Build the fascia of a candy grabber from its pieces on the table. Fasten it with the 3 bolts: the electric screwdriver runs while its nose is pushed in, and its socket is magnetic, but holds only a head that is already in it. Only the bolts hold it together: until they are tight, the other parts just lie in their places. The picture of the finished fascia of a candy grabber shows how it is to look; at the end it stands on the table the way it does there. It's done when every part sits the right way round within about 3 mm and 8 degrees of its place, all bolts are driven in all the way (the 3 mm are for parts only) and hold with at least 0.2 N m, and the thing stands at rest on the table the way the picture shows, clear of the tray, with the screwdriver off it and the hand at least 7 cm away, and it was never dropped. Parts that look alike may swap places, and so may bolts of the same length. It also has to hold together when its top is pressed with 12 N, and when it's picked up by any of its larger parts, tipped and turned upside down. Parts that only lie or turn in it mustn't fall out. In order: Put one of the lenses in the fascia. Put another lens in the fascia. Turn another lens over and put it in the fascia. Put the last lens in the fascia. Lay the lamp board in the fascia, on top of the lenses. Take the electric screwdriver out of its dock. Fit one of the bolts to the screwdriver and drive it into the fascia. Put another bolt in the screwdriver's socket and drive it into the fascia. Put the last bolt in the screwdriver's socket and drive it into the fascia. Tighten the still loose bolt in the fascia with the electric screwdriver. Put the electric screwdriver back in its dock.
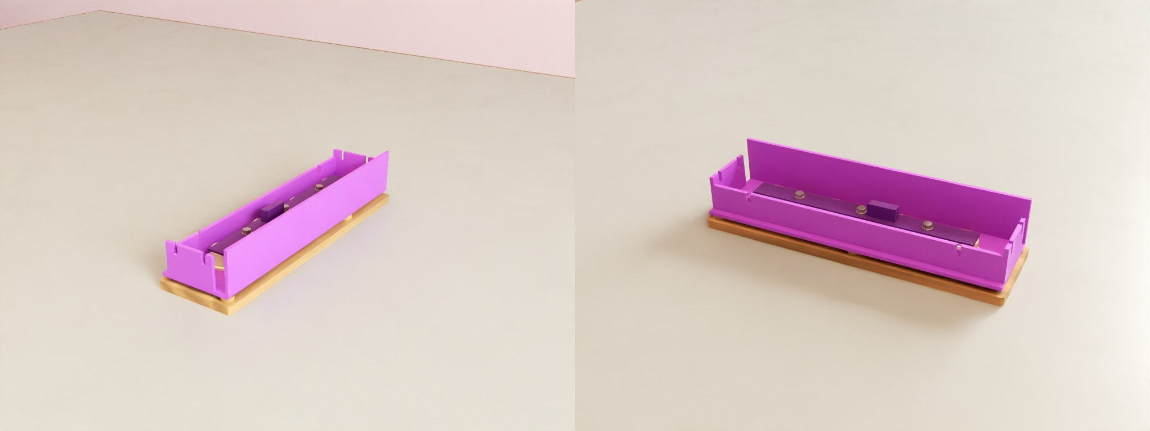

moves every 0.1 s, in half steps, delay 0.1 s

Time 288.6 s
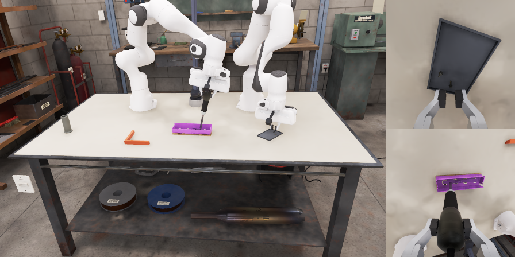C526 R510621582479598504404478519035e437525653 L595667576500600500417500555014e598520629

R502504500
hold
R502506500
hold
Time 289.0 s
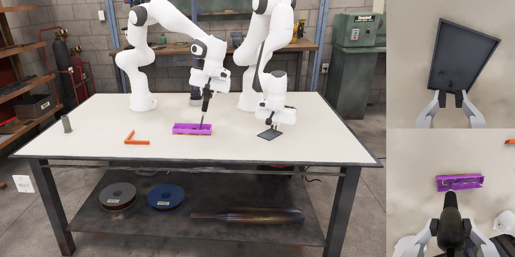C526 R510621582478597504404478519035e437525653 L595667576500600500417500555014e598520629

hold
R500504498
hold
hold
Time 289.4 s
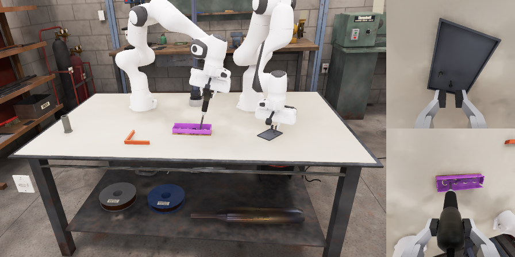C526 R510621582478597504404478519035e437526653 L595667576500600500417500555014e598520629

hold
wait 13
R498504500
R498502500
hold
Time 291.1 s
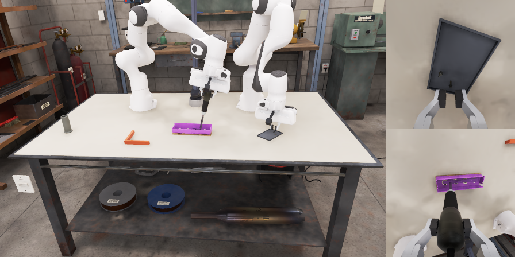C526 R510621582478598504404478519035e437525653 L595667576500600500417500555014e598520629

R498500499
hold
R498500500
R498500500
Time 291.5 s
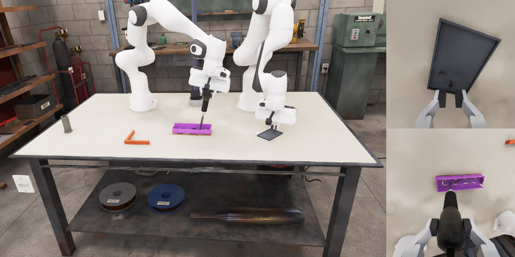C526 R510621582479598504404479519035e437525653 L595667576500600500417500555014e598520629

R498502500
R498504500
hold
R500506500
R502506500
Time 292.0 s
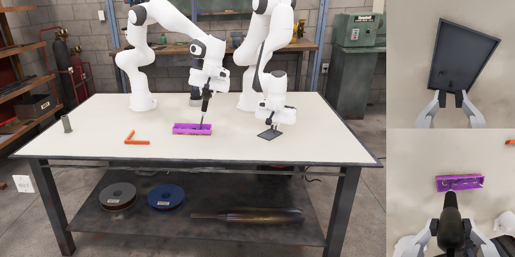C526 R509621582479598503404479519035e437525654 L595667576500600500417500555014e598520629

R504506499
R504504501
hold
R500504502
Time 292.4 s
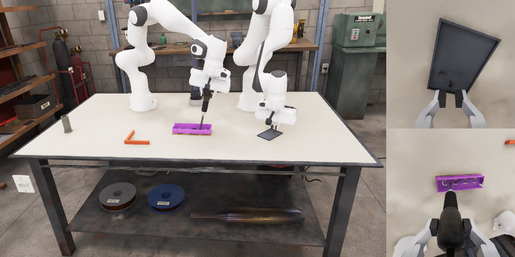C526 R510621582478597504404478519035e437525653 L595667576500600500417500555014e598520629

hold
R498504500
hold
hold
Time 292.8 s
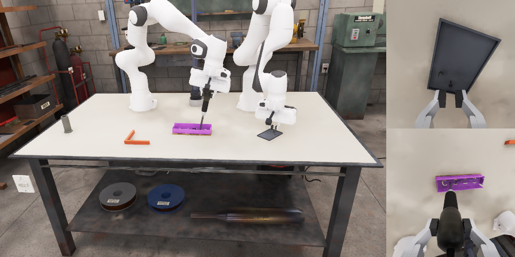C526 R510621582478598503404478519035e437525653 L595667576500600500417500555014e598520629

hold
hold
hold
hold
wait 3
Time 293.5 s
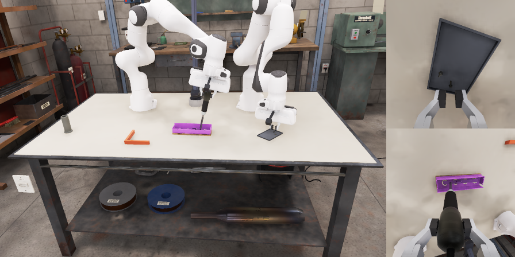C526 R510621582478598503404478519035e437525653 L595667576500600500417500555014e598520629

hold
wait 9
R500502502
R500500502
R499500502
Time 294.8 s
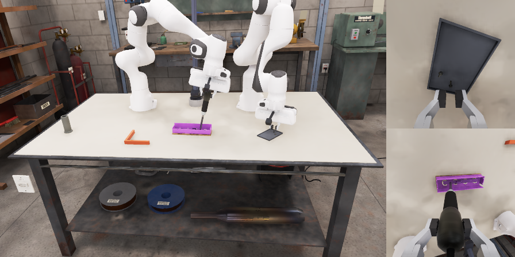C526 R510621582478598503404478519035e437525653 L595667576500600500417500555014e598520629

hold
hold
R500504502
R500506502
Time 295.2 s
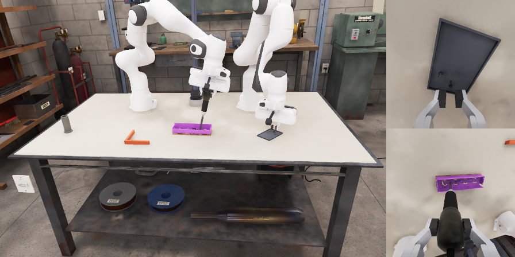C526 R510621582479598503404479519035e437525654 L595667576500600500417500555014e598520629

R500508500
hold
R502506500
hold
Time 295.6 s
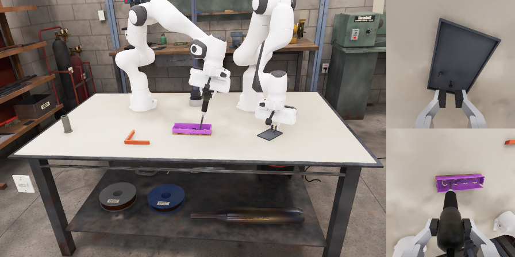C526 R510621582478597504404478519035e437525653 L595667576500600500417500555014e598520629

hold
hold
hold
hold
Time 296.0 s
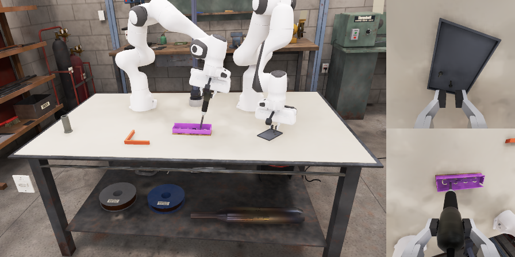C526 R510621582478597505404478519035e437525653 L595667576500600500417500555014e598520629

hold
hold
hold
hold
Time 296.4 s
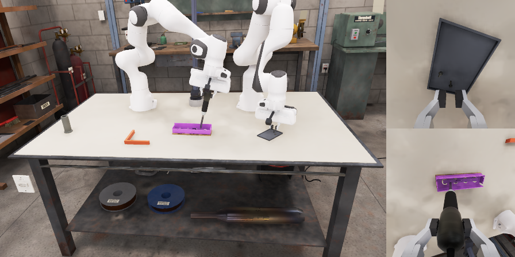C526 R510621582478597505404478519035e437525653 L595667576500600500417500555014e598520629

hold
hold
hold
hold
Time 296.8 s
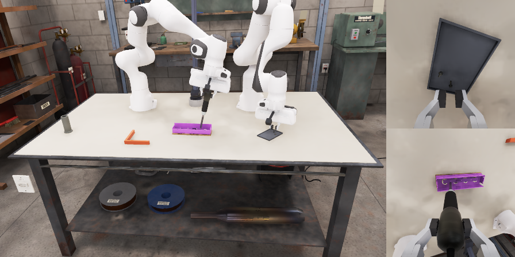C526 R510621582478597505404478519035e437525653 L595667576500600500417500555014e598520629

hold
hold
hold
hold
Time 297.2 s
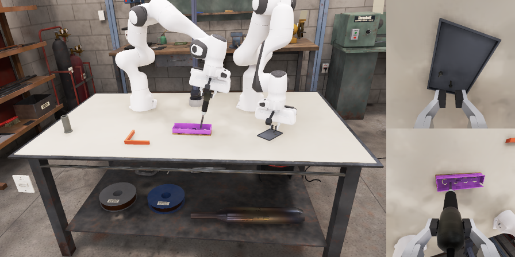C526 R510621582478597505404478519035e437525653 L595667576500600500417500555014e598520629

hold
hold
hold
hold
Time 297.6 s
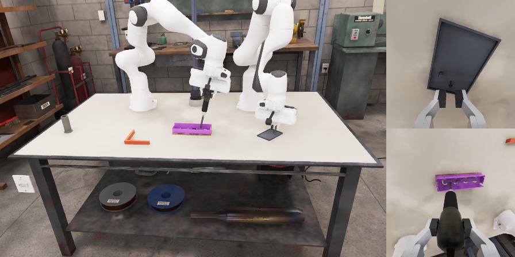C526 R510621582478597505404478519035e437525653 L595667576500600500417500555014e598520629

hold
hold
hold
hold
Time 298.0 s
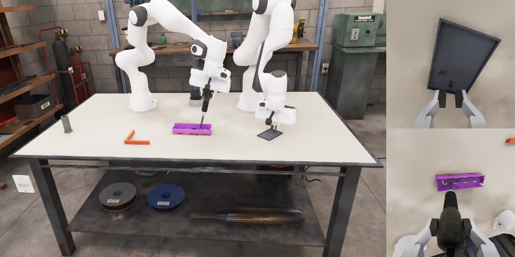C526 R510621582478598505404478519035e437525653 L595667576500600500417500555014e598520629

hold
hold
hold
hold
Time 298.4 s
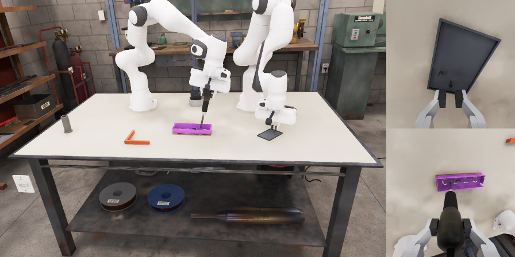C526 R510621582478598505404478519035e437525653 L595667576500600500417500555014e598520629

hold
hold
hold
hold
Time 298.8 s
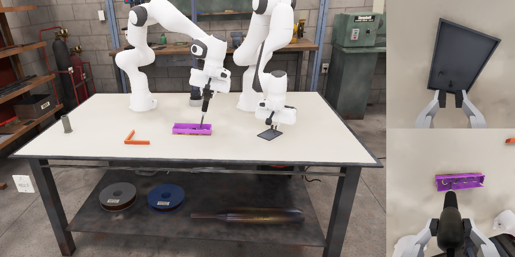C526 R510621582478597505404478519035e437525653 L595667576500600500417500555014e598520629

hold
hold
hold
hold
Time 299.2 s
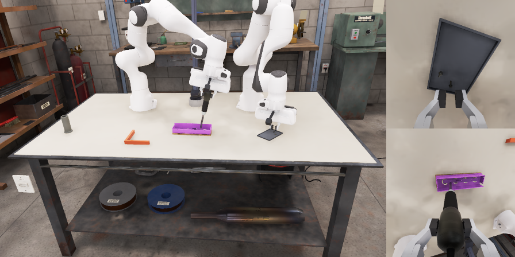C526 R510621582478597505404478519035e437525653 L595667576500600500417500555014e598520629

hold
hold
hold
hold
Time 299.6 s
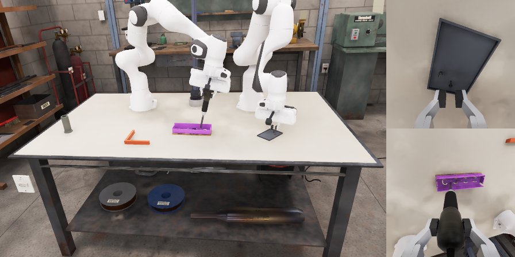C526 R510621582478598505404478519035e437525653 L595667576500600500417500555014e598520629

hold
hold
hold
hold
